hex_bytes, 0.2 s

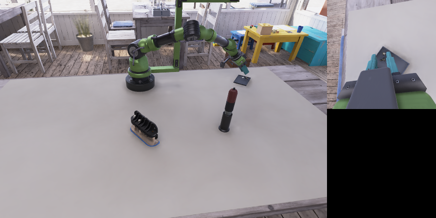R 507 546 1143, 63 76 14, 22 0 -98, 29. Camera 604, 1 60 80, 100 -1 0

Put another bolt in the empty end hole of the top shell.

7E97E386580C8107D9B0B
